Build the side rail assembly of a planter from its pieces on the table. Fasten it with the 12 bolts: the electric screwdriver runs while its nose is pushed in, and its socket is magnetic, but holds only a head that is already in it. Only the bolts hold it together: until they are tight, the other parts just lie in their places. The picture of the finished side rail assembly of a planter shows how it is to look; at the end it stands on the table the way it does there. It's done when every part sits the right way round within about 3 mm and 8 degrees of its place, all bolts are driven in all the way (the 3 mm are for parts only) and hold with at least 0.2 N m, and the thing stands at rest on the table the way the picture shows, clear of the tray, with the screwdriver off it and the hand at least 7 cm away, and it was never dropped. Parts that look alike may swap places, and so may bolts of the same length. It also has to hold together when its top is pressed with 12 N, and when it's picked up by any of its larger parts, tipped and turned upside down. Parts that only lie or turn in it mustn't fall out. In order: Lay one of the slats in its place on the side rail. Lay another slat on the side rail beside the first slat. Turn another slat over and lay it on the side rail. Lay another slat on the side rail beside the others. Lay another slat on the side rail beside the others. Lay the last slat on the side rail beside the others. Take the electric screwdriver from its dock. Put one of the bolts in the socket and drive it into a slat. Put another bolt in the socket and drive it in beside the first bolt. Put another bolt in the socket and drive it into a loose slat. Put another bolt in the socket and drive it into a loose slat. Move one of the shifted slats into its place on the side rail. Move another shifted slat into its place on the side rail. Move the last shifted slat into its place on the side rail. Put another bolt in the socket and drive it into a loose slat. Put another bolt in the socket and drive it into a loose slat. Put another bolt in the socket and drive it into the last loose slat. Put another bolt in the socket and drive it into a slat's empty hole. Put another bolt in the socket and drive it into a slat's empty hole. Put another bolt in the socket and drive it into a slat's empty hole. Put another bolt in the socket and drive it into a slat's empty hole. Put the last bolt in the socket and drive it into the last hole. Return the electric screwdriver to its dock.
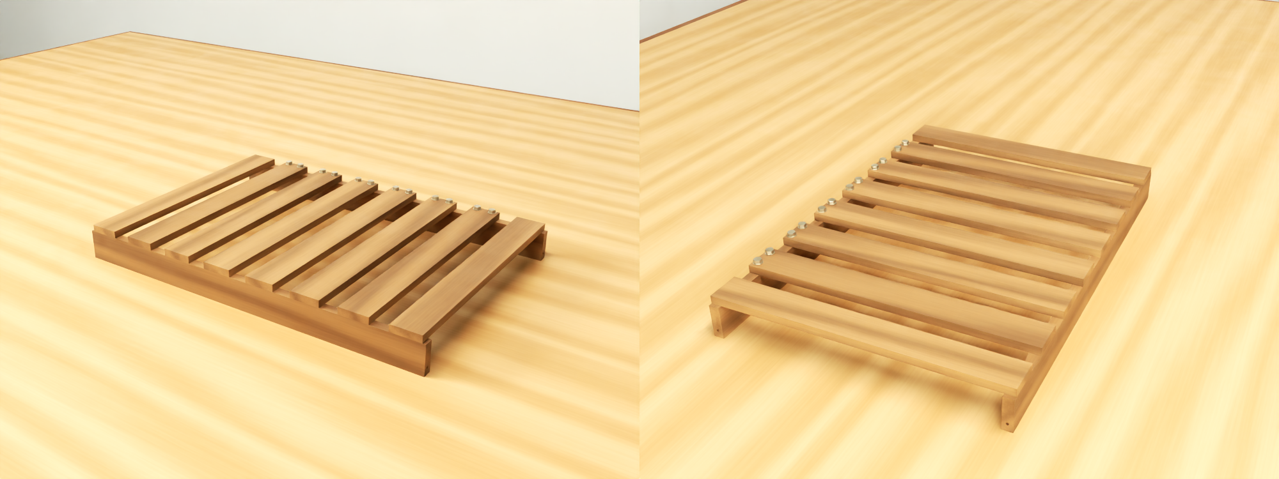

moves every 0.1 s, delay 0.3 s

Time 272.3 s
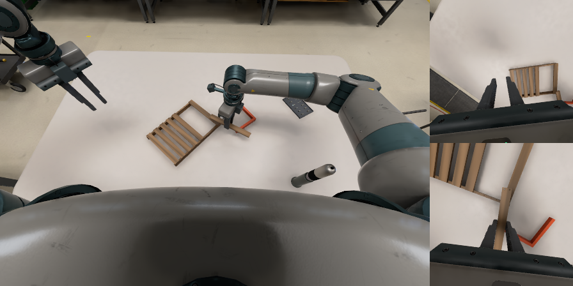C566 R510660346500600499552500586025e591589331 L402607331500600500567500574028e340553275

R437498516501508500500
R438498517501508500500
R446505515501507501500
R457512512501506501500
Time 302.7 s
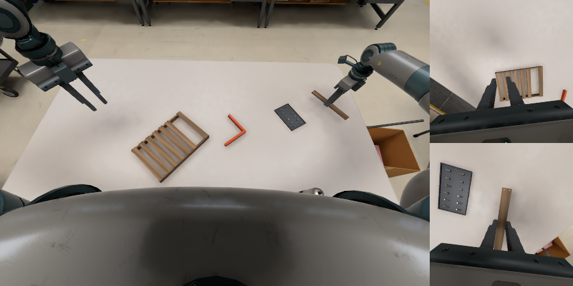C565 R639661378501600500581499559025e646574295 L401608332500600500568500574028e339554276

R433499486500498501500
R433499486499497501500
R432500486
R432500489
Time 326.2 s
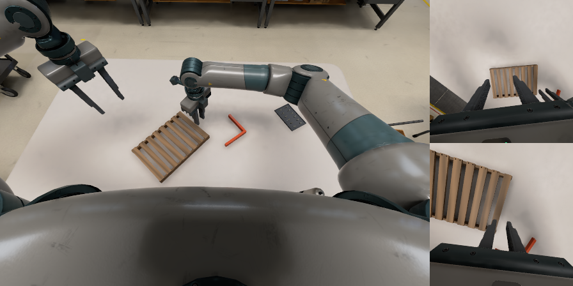C565 R487656349500600501554500584029e574587336 L417608333500600500561500579066e348557292

R571497506500486499500 L568499496500489500500
R571496507499486500500 L568500494500488500500
R571496507499485500500 L568503492500488500500e554494550
R570496508499485500500 L567502488500488500500e555488547
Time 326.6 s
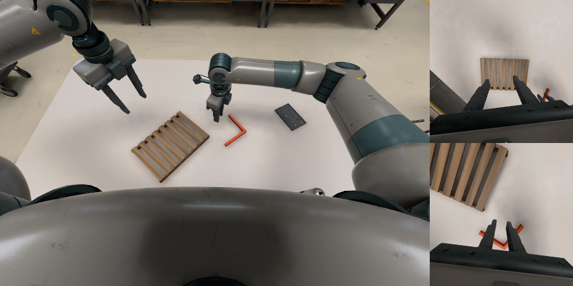C565 R506655351500600501542499591029e589584333 L435607333500600500552500585066e357557305

R569495509500485500500 L566501484501489500500
R569496508500486500500 L564499480500489500500
R570495508500486500500 L564499477500489499500
R570496508500486500500 L564498474500488499500e567497534
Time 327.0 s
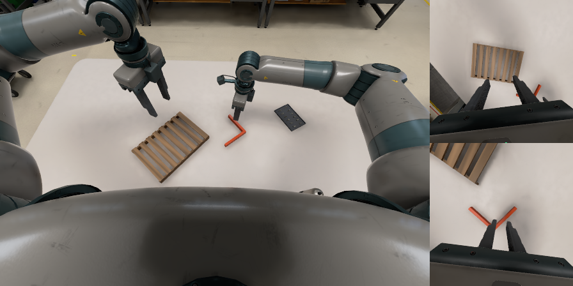C565 R530655355500600500524500597029e612579325 L459609331499600500539500592066e378555326

R570497508500486499500 L565499471500488499500
R568498509500486499500 L564498468500489499500
R567498510500486499500 L561498466500489500500
R566497510500485500500 L558499464500489500500
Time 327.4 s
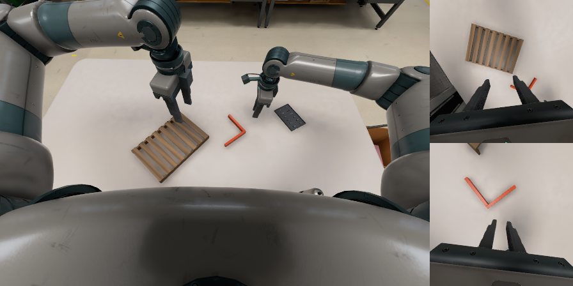C565 R549654357499600500511500599029e624575318 L476609325499600501529500596066e393554335

R567496508500485500500 L556501462500489500500
R568496506500486500500 L554501462500489499500
R569497506501486500500 L551501463500490499500
R569497506501486499500 L541500470500492499500
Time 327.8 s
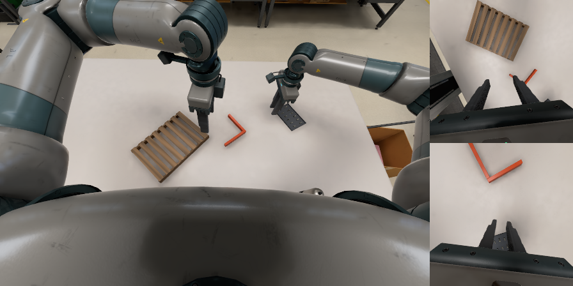C565 R573653361500600500493500600029e638570306 L498608314499600501515500599066e423551344

R568496507500485499500 L530500478500494499500
R566496508500486499500e515489481 L517500487
R563495508500487499500
R552497506500489500500
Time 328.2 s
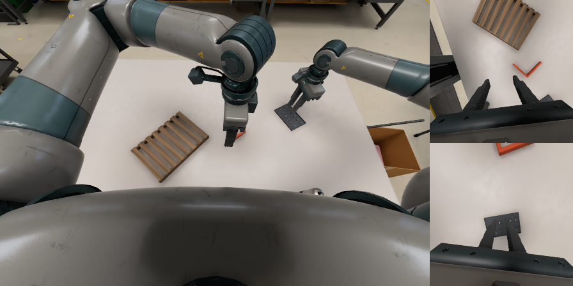C565 R595652364499600500478500597029e646567297 L514608304499600501505499600066e442551346

R538497505500492500500 L499499498
R522498503
R510498501501498499500
hold
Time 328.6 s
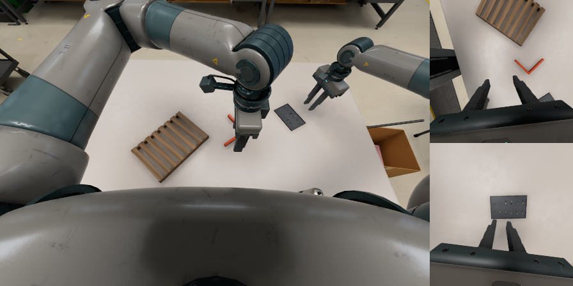C565 R614652367499600500464500593029e649564292 L517609302499600501503499600066e445551346

hold
R499499499
hold
hold
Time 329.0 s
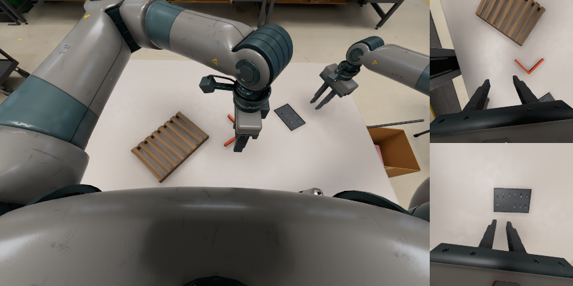C565 R618652368499600500462500592029e650564291 L517609302500600501503499600066e445551346

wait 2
B499499500
B495493500
B489483501
B482472502
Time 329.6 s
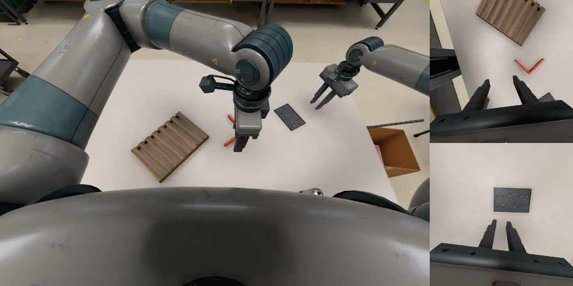C565 R618652368500600500462500592029e650564291 L517608302500600501503499600066e445551345

B475463502
B469455501
B465449502
B463445502
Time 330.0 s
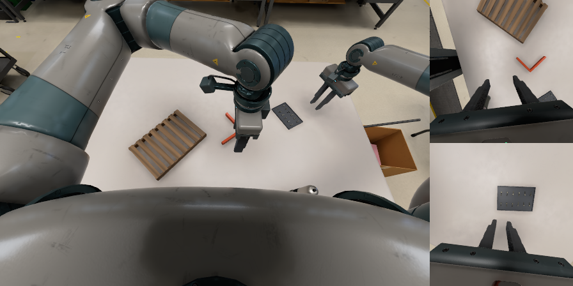C565 R622651368500600500462500593029e654564291 L520608303500600500504500600066e450551346

B463444503
B463445502
B465448502
B468453502
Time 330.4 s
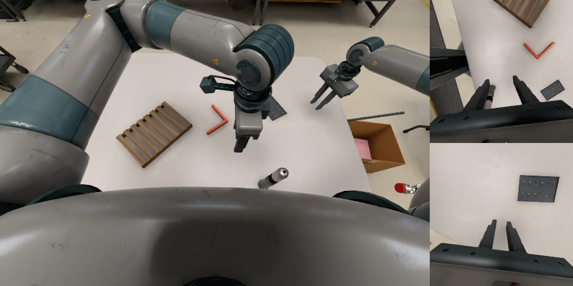C566 R626654365500600500462500593029e658567288 L524611299500600501503499600066e453554343

B474460502
B480470501
B487480500
B494491500
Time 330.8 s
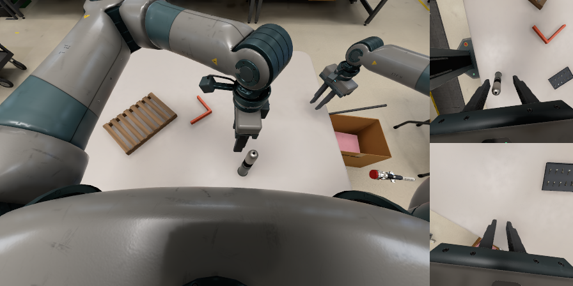C564 R625650368500600500463500593029e657562291 L523607303499600501504499600066e452550347

hold
hold
hold
hold
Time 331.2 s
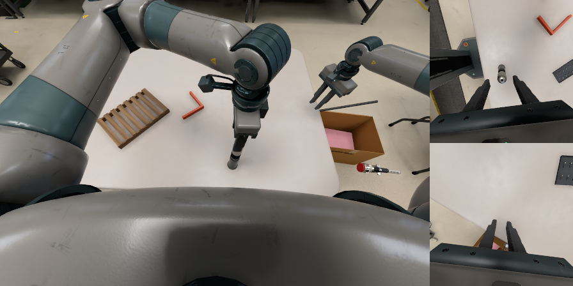C566 R616651369500600500463499593029e647563293 L514607304499600501504499600066e442550349

L502499497
hold
hold
hold
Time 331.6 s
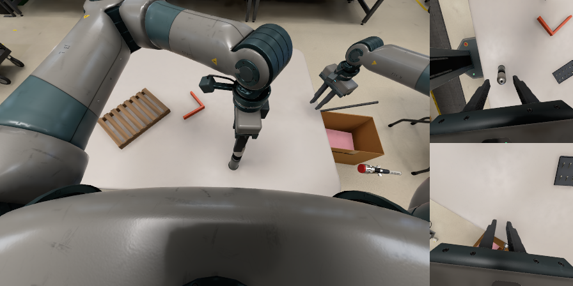C566 R617656365500600500462500593029e649568288 L515613299500600501503499600066e444556343

hold
hold
hold
hold
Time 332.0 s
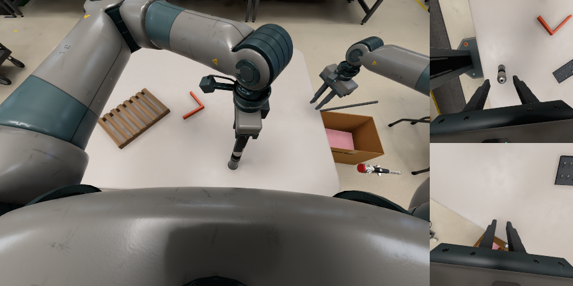C566 R617656365500600500462500592029e648568289 L515613300500600501503499600066e443556343

hold
hold
hold
hold
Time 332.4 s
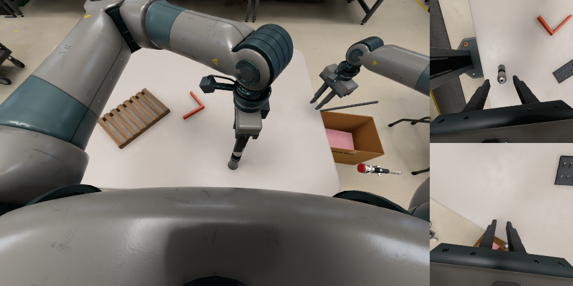C566 R617656365500600500462500593029e648568289 L515613299500600501503499600066e443556343

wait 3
L500501499
L502505499
L505508499500501500500
L507511499
L507510500
L505506500500501499500
hold
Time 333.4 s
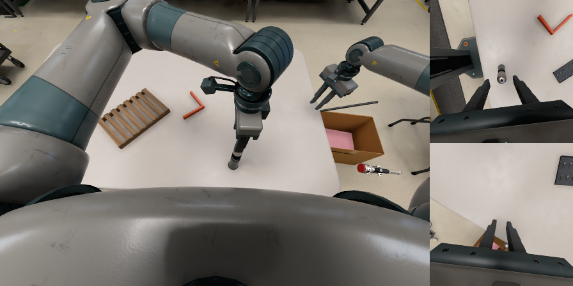C566 R617656365500600500462500593029e648568289 L516614299500600500504500600066e445557343

hold
hold
hold
hold
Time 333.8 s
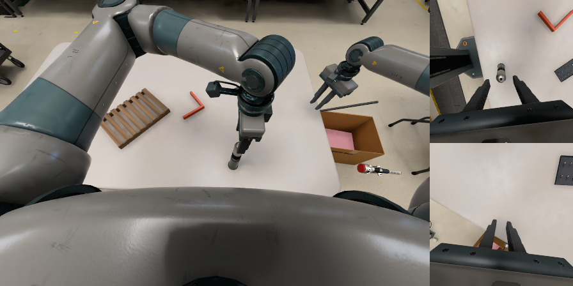C566 R617656365500600500462500593029e648568289 L518617300500600500505500600066e445559343

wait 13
L499501499
L499504498
L499510498
L499519498
L500528498
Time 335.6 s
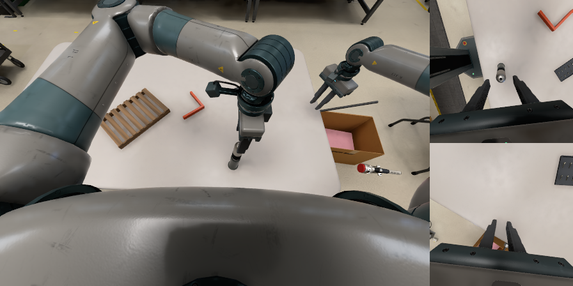C566 R617656365500600500462500593029e648568289 L518617300500600500505500600066e445559343

L501537498
L501542499
L501546499
L500547499
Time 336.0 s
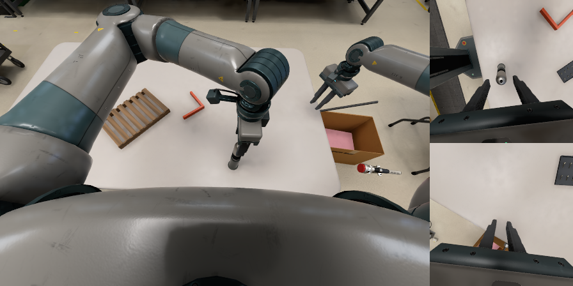C566 R617656365500600500462500593029e648568289 L518625299500600500505500600066e445564343

L499547498
L499544497
L499536498
L498526498
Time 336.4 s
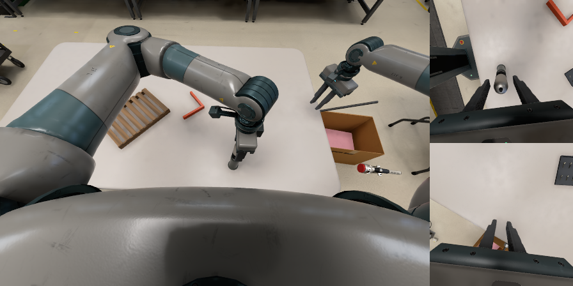C566 R617656365500600500462500593029e648568289 L519638299500600500505500600066e445572341

L498516499
L498509499
hold
hold
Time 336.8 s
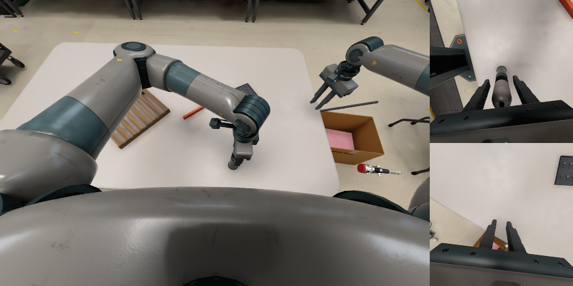C566 R617656365500600500462500592029e648568289 L519649299500600500505500600066e444581339

hold
L499499499500500500460
L499499499500500500460
L499499499500500500460
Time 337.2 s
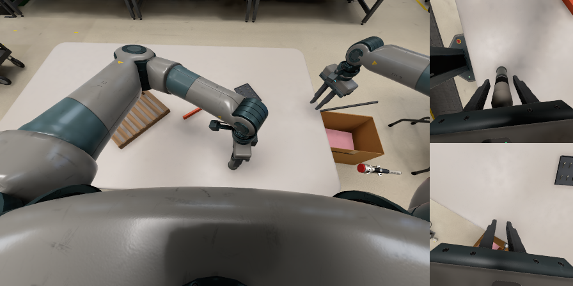C566 R617656365500600500462500593029e648568289 L518651299500600500505500600066e443582339

L499499498500500500464
hold
hold
hold
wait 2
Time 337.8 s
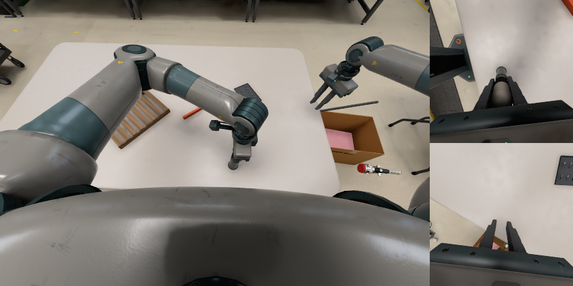C566 R617656365500600500462500592029e648568289 L518651299500600501505499600036e443582339

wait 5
L499498498
L500496499
L500492499
L501485499
L500473499
L499457500
L499444500
L499435500
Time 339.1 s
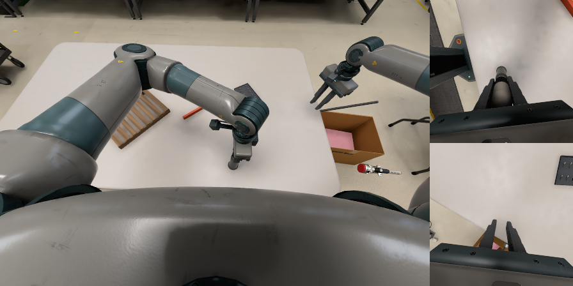C566 R617656365500600500462500593029e648568288 L519648299500600500505500600036e444580339

L499433499
L500434499
L500441499
L499453499
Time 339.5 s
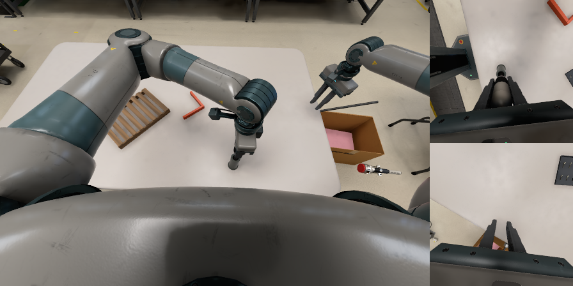C566 R617656365500600500462500593029e648568289 L519635299500600500505500600036e445572341

L499468499
L498482499
hold
hold
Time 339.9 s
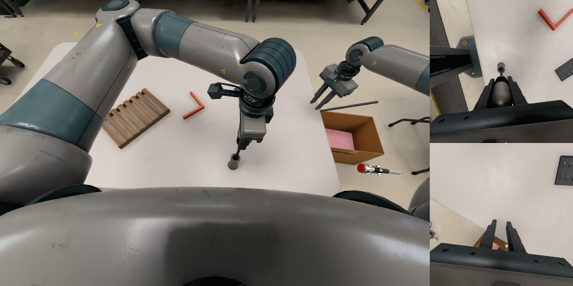C566 R617656365500600500462500593029e648568289 L519614299500600500505500600036e447557343

hold
hold
hold
hold
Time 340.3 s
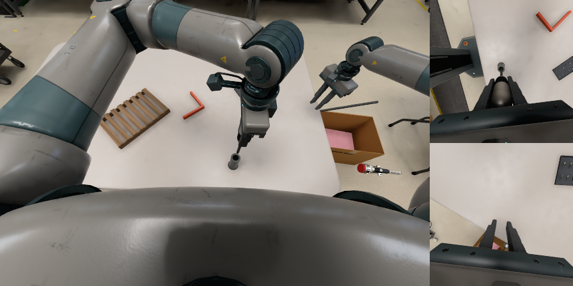C566 R617656365500600500462500592029e648568289 L519612299500600500505500600036e447556343

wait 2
B502504500
B506513500
B511524500
B515535501
B519544501
B523552501
B526557501
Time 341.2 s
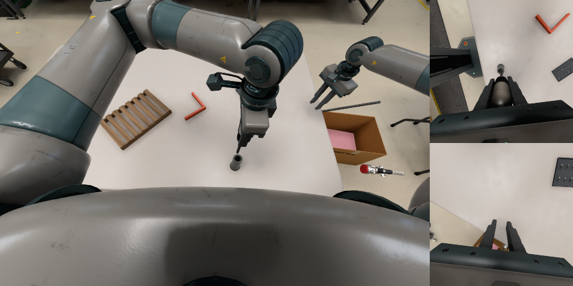C565 R615651373499600500461499592029e646563298 L517606307499600501503499600036e443550350

B527561501
B528563501
B528564501
B527561502
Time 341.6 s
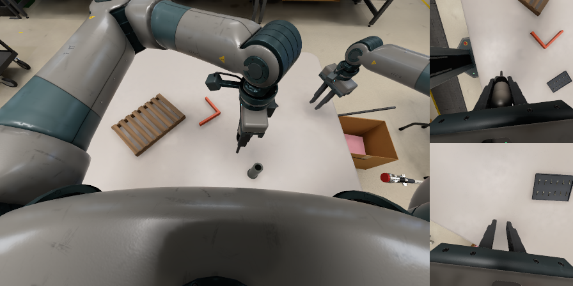C565 R614651373500600500462500592029e646563297 L516607307500600500504500600036e443551350

B525557502
B522550501
B519543500
B515533501
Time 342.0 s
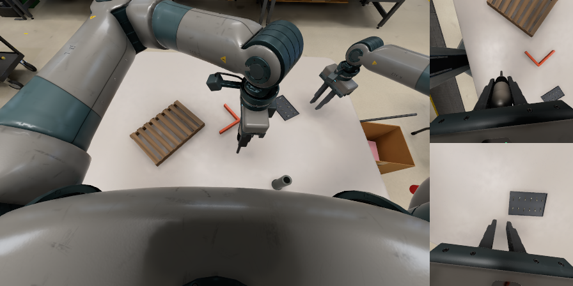C565 R616651370500600500463500593029e644563294 L517607306500600500506500600036e443551352

B510522501
B505511500
hold
hold
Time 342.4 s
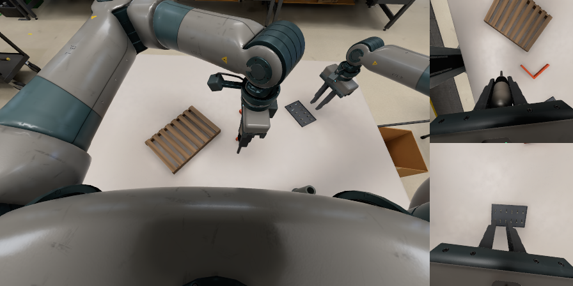C566 R621652368500600500462500593029e652565291 L522608303500600500505500600036e451553347

hold
hold
hold
hold
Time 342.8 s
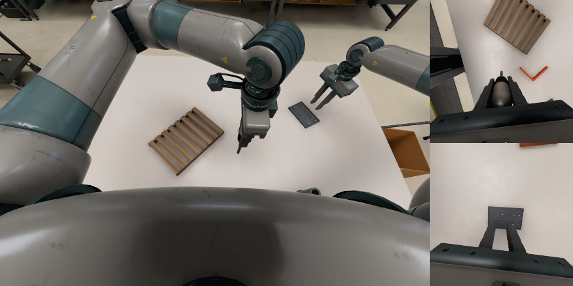C565 R625649370500600500462500592029e656561294 L527605305500600500505500600036e455549349

hold
hold
hold
hold
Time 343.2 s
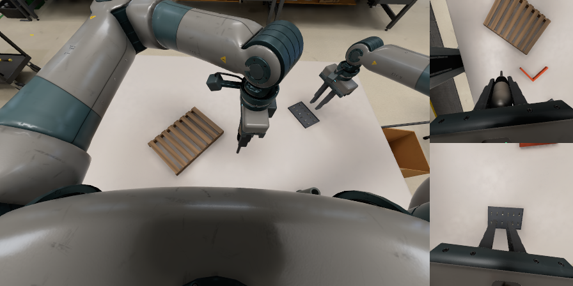C565 R623649371500600500462500592029e655561295 L525605306500600500505500600036e453549349

hold
hold
hold
hold
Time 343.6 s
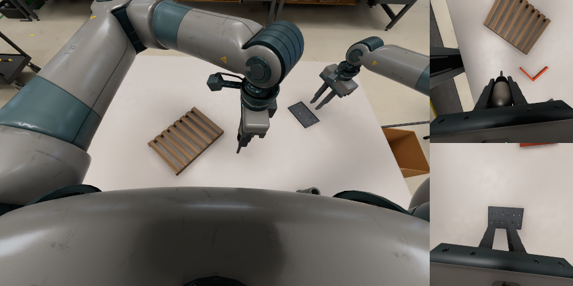C565 R624649371500600500462500592029e655562295 L526605306500600500505500600036e453549349

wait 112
R499499499500500500482
R501505497
R503512495
R508526493500501500500
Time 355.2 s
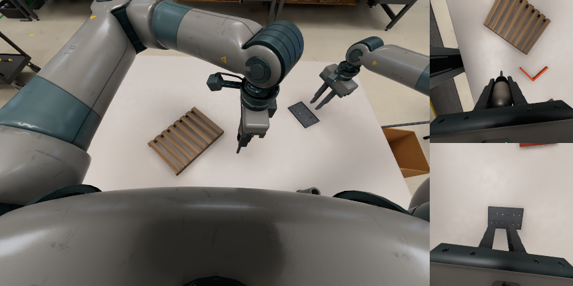C565 R624649371500600500462500592029e655561295 L526605306500600500505500600036e453549349

R512538491500502500500
R513545491
R511544492500502499500
R506534494
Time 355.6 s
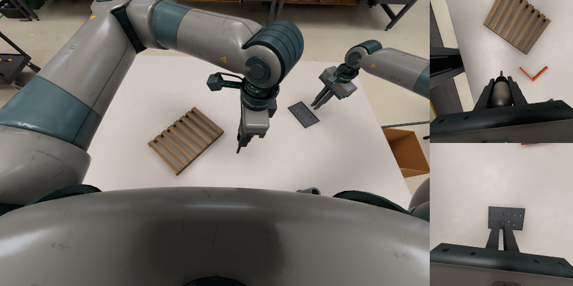C565 R625652370500600500462500593011e655563294 L526605306500600500505500600036e453549349

R502522496
R500511498
R499504498501500500500
hold
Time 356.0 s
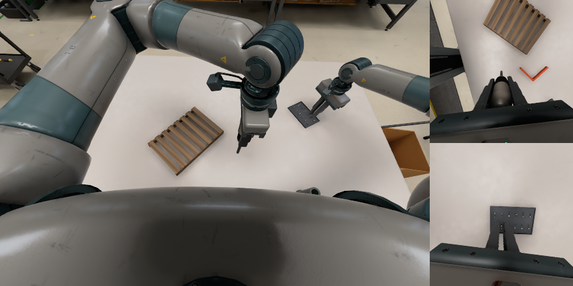C565 R628666368500600500464500593011e654568294 L526605306500600500505500600036e453549349

hold
hold
hold
hold
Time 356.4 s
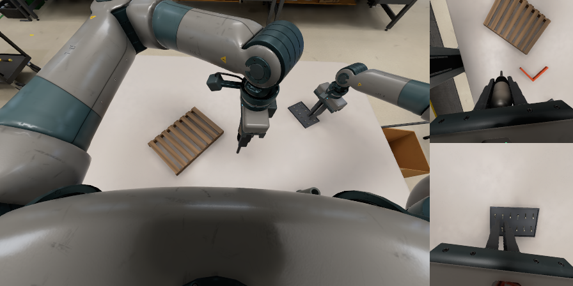C565 R629670368500600500464500593011e654570293 L526605306500600500505500600036e453549349

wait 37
R496502499
R492506498
R491509498
R494509498
R497508499
R499506499
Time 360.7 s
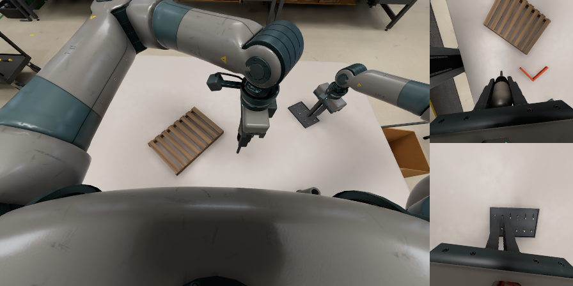C565 R627671368500600500464500593011e654570294 L526605306500600500505500600036e453549349

R499505499
R499505499
hold
R499501499500500500497
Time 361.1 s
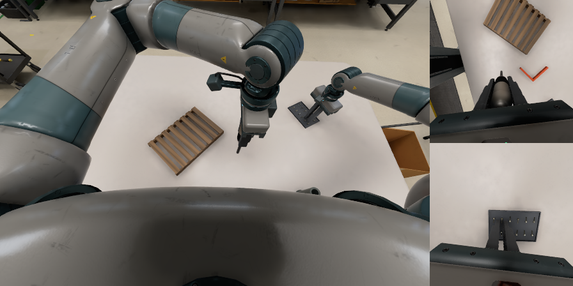C565 R627674367500600500464500593011e653572294 L526605306500600500505500600036e453549349

R499500499500500500507
hold
R499500499500500500497
hold
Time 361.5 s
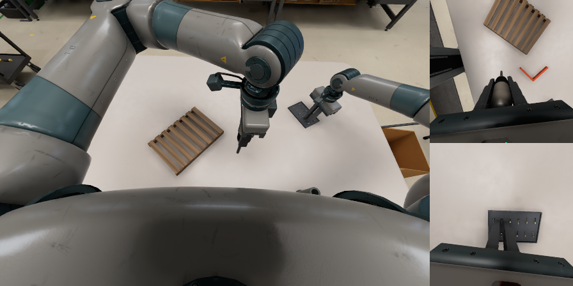C565 R627675367500600500464500593010e653572294 L526605306500600500505500600036e453549349

hold
hold
hold
hold
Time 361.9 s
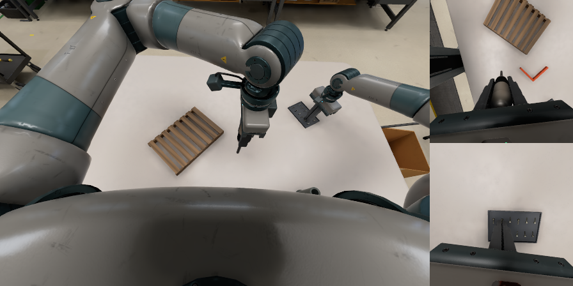C565 R627675368500600500464500593002e653572295 L526605306500600500505500600036e454549349

hold
hold
hold
hold
Re497516496
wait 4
